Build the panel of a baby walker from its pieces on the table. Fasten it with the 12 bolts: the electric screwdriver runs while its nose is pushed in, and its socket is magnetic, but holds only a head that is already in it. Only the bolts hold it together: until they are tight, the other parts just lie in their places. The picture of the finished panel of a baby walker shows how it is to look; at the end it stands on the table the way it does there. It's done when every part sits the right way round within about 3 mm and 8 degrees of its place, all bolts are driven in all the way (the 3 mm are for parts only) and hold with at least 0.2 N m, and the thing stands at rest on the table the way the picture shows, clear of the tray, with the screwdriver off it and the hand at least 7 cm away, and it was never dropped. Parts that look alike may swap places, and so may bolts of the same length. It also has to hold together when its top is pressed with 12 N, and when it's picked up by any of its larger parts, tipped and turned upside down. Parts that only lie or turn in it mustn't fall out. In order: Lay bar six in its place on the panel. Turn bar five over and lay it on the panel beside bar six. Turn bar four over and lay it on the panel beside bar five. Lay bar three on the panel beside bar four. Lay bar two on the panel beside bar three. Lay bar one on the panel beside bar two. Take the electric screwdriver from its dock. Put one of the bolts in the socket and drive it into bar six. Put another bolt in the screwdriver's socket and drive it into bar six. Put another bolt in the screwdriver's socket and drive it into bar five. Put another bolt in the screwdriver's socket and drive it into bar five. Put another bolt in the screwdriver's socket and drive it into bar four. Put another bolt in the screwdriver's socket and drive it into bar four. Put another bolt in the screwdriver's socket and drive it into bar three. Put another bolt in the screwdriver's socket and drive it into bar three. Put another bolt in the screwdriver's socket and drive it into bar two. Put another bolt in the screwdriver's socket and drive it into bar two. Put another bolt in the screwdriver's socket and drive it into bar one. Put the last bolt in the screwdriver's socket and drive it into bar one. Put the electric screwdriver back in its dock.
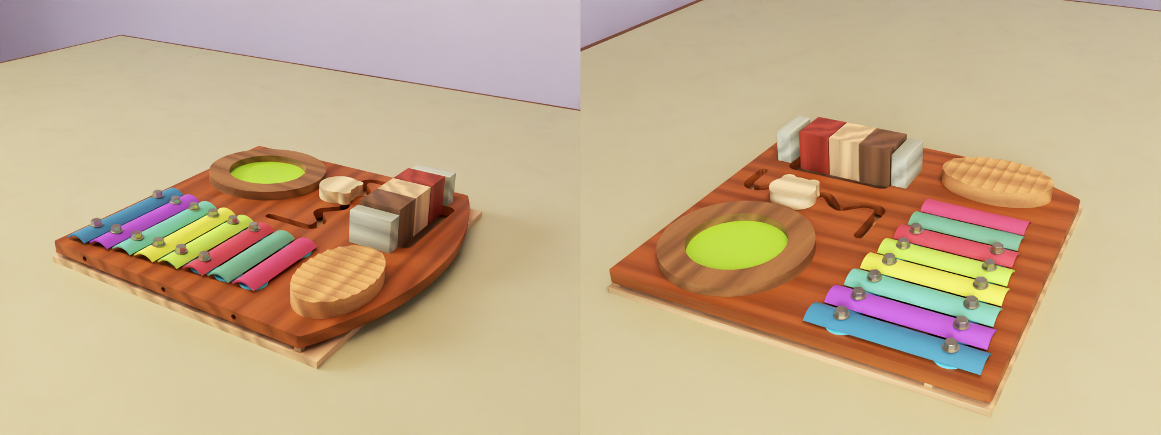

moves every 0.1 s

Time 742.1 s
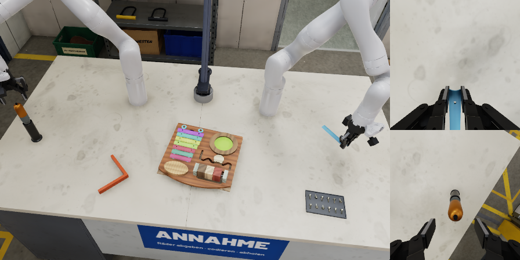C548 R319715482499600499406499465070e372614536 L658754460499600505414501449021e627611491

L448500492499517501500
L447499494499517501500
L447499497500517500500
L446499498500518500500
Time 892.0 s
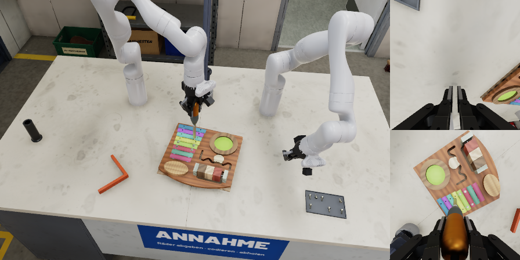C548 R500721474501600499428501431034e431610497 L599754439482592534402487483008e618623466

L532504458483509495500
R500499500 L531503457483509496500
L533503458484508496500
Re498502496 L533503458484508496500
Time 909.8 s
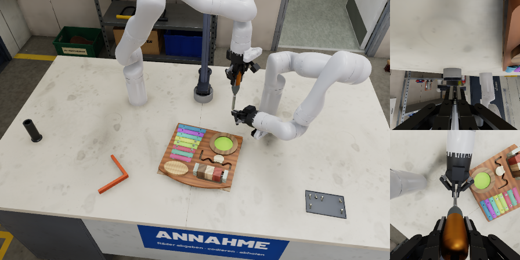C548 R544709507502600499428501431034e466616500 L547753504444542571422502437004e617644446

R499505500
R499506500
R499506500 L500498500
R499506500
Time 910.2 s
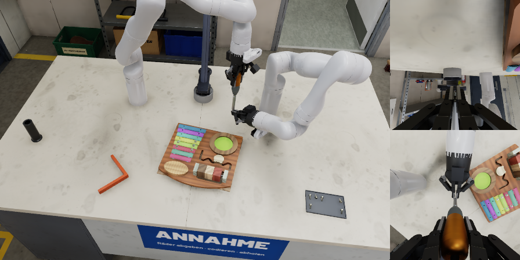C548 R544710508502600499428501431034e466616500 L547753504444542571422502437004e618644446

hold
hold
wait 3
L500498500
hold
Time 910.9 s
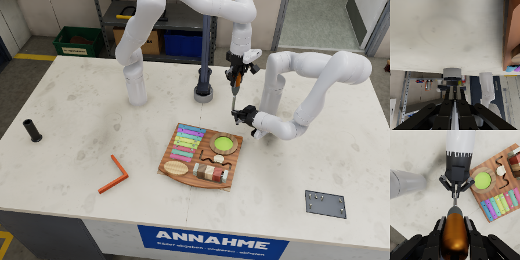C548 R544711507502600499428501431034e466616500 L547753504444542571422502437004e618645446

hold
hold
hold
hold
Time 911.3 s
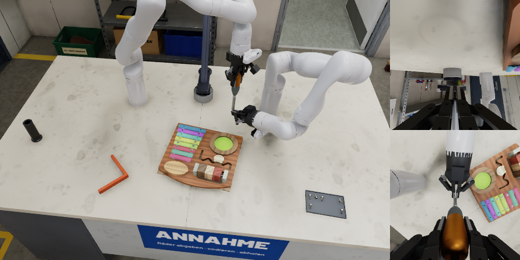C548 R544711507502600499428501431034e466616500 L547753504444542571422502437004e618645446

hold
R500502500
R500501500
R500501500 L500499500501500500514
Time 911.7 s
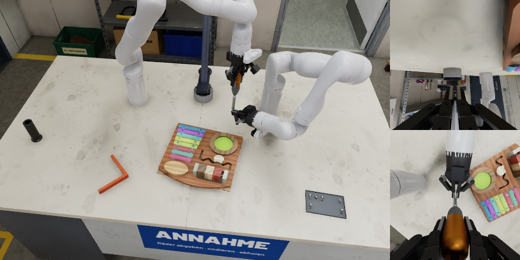C548 R544710507501600499428501431034e466616500 L547753504444542571422502437004e618645446

R499501500
hold
hold
R500495500 L502500496
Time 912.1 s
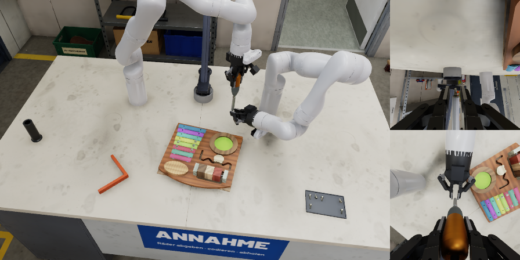C548 R544711507501600499428500431034e466616499 L547753504444541572422502438020e618645446

R499489500 L506497492
R490489496 L513494485498501500489
R476494489 L519492477496502499500
R464501482 L524493470493504498500
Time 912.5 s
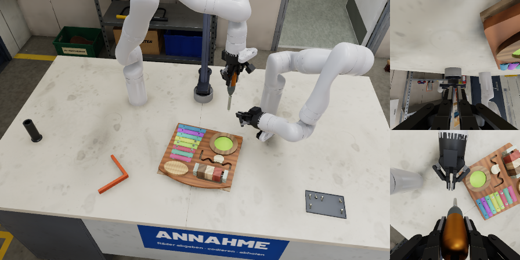C548 R537708504502600499428500431034e461614500 L553750496445545571421500439008e618640450

R458501479 L528499465489507498500
R456502480 L531503464486509497500
R455503480e461489505 L532505464484510496500
R455503480 L531504463484510496500
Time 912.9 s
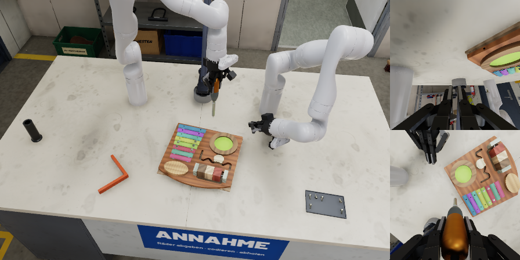C548 R521710497502600499428501431034e444608502 L565750483455559567415494448008e617630458

R455503479 L531504463484510496500
R456503479 L532504463484510496500
R456504479 L532505463484510496500e501489513
R456503479 L531505463484510496500
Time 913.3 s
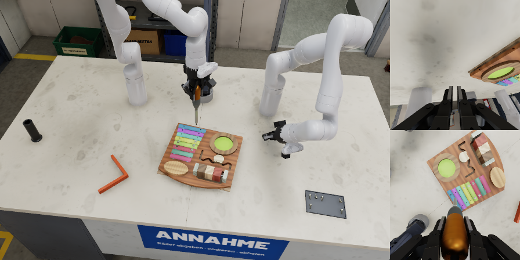C548 R500712487502600499428501431034e430604508 L580752466468577555407488464008e616624464

R455503480 L531505463484510496500
R459508481 L531504462484509496500
R467515485e484501500 L531504462484509496500
R479518490 L531504463484509496500
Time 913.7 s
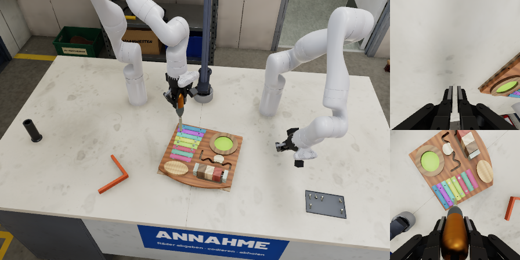C548 R484717479502600499428501431034e421603512 L593754450479590540403486481008e617621468

R490517495 L531504463483509496500
R498511499 L530503463483510496500
L530503463484510496500
R501500501 L530503462484509496500
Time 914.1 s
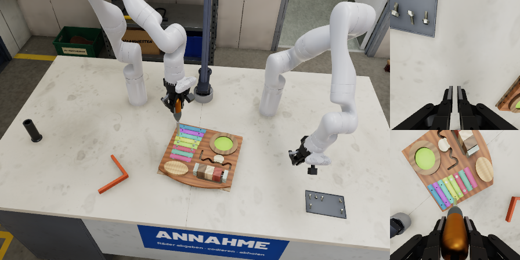C548 R483721479501600499428500431034e420604510 L606755435489597520401489497008e619619472

L531503462484509496500
L531502463483509496500
L531502464483509497500
L529503465484509497500
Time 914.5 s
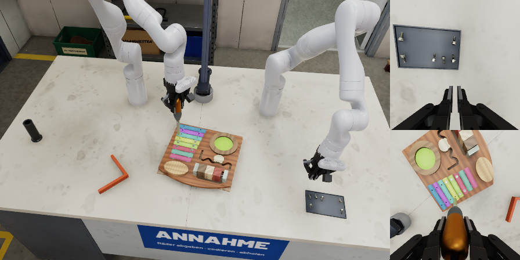C548 R483721479501600499428500431034e420604510 L619756419495600498401495513008e623618475

L527503467485508497500
L522502473488507497500
L516501481491504498500
L507501489495502499500
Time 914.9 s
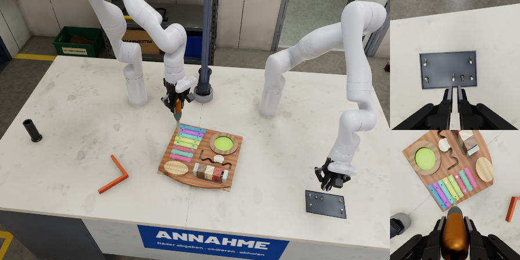C548 R483721479501600499428500431034e420604510 L627756409497598483402501522008e629620476

hold
hold
hold
hold
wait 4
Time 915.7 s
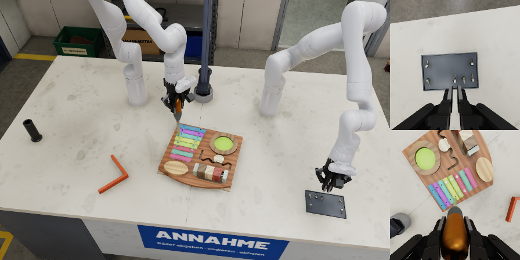C548 R483721479501600499428500431034e420604510 L627756409498598482402502522008e629620476

hold
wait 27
L500501500
R501501498 L499504497500501500500
R503503497 L498508494500502500500
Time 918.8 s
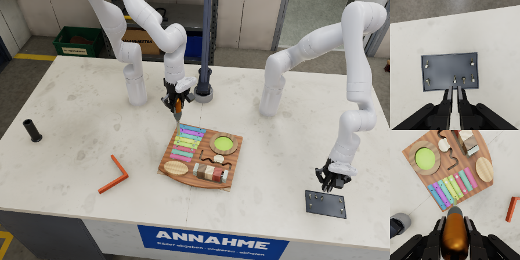C548 R483721478501600499428500431034e420604509 L627757408498598482403502522008e629621475

R503503497 L497513490500503500500
R502503498 L497517487500503500500
L496518489500502500500
R500502501 L497516493500502500500
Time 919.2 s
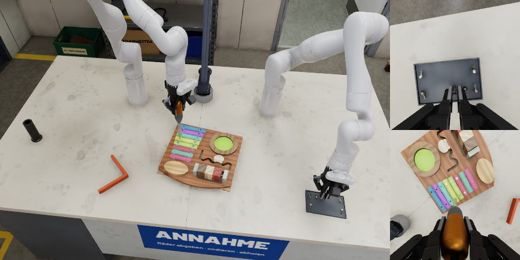C548 R484723477501600499428500431034e421605507 L626764404497598483403501526008e631626469

L499512495
R499500500 L500509498
R500501500 L499507500
R500502500 L501505500499500500492
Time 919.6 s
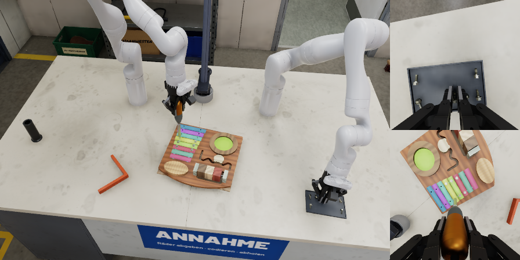C548 R484723478501600499428500431034e421605507 L626768402497598482404502527008e631628466

R500503500 L500504500500500500500
R500503500 L500501500
R500503500 L500497501
L500491501
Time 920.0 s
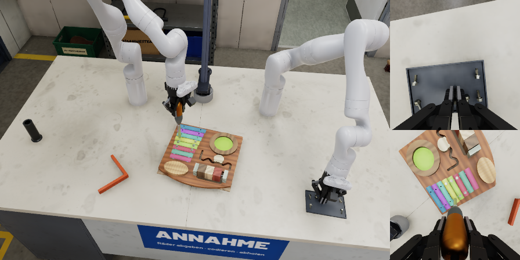C548 R484725478501600499428500431034e421605506 L626768403497598483404501527004e631629466

R500500500 L501481499
R500501500 L501474499
L501476500
L500483500
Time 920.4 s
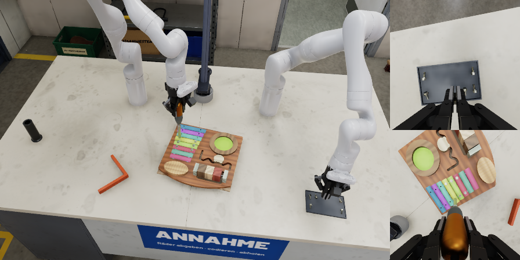C548 R484725478501600499428500431034e421605506 L626759402497598482404502527004e630624471

L499491500
hold
hold
hold
L500500500
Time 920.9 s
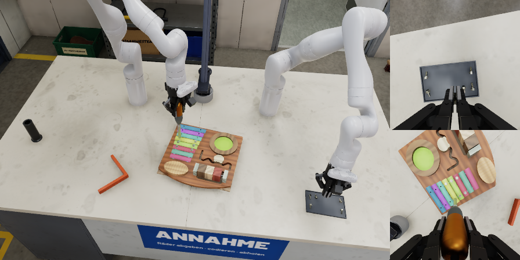C548 R484725478501600499428500431034e421605506 L626757402497598482404502527004e629623472

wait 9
R500503500 L497500503501499500500
R499505500 L494500508503498501500
R499505500 L486499518507496501500
R499504500 L480499528511493502500
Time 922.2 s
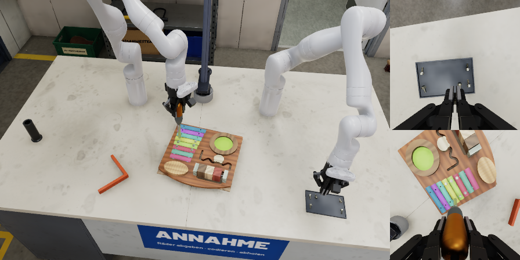C548 R484726478501600499428500431034e421606505 L623756406496599487403499524004e627622472

L473499534514492502500e487496497
L472499538515491503500
L470499539516491503500
R500504500 L470499540516491503500
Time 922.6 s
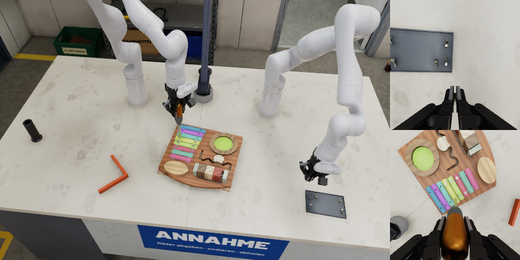C548 R484726477501600499428500431034e421606505 L611756421493600507401492510004e622620471

L470499540517491503500
L470499540517490504500
L469500540517490504500
L469499540516491504500
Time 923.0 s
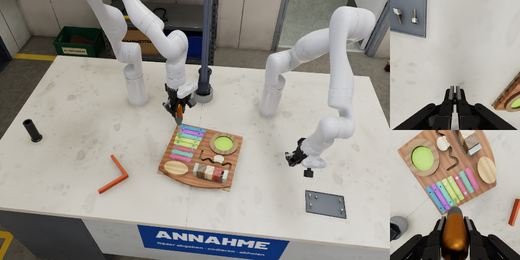C548 R484726477501600499428500431034e422606505 L599756438485595528401487493004e618621468

R499504500 L470498539516491503500
L470499539516491503500
R500504500 L469499539516490504500
L469498539516490504500
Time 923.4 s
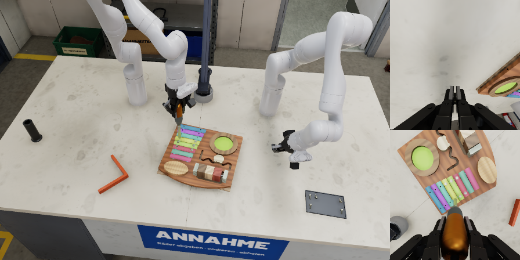C548 R484727477501600499428500431034e422606505 L586755454476585546404486476004e616624464

L470497539516491504500
R499504500 L470497540516491504500
L470498539516490503500
L470498538516490503500
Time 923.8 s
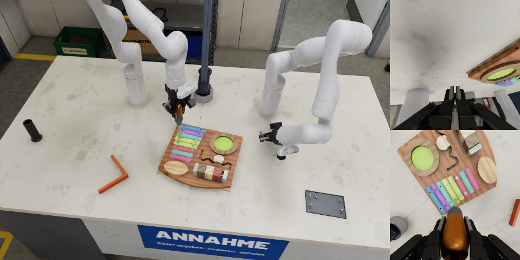C548 R484727477501600499428500431034e422606504 L573755471465572560409489460004e615628459

L470498539516490504500
L470497539515490504500
R500504500 L470497538515490503500
L470497537515491503500
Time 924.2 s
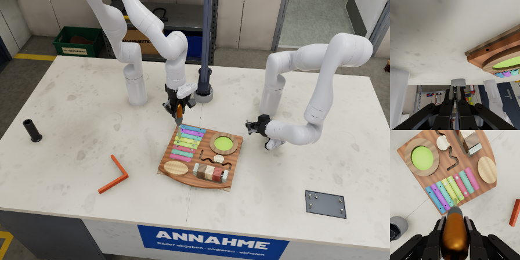C548 R484727477501600499428500431034e422606504 L560754487453555569416496446004e617635453

L471498537513492503500
L474498535511493503500e509524485
L480499526506495502500
R500504500 L486500517
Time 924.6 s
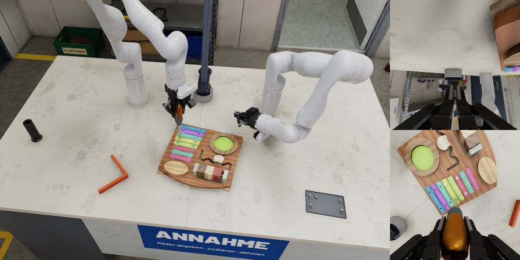C548 R484727478501600499428500430034e422606504 L550753501445542572421502438004e619645446

L493500508
L498500503500500500500
hold
hold
